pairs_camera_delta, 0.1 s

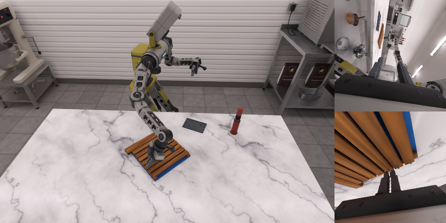R -102 286 1103, -44 78 44, 37 60 -70, 6. L 210 -326 1671, -32 62 -72, -1 -76 -65, 40. Base. Camera 987, -1 -76 -65

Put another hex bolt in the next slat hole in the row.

R: position x=+1 y=+1 z=+2 rotation rx=+0.1 ry=+0.1 rz=-0.1 grip=-6 | base forward=+0 left=+0 turn_left=+0.0
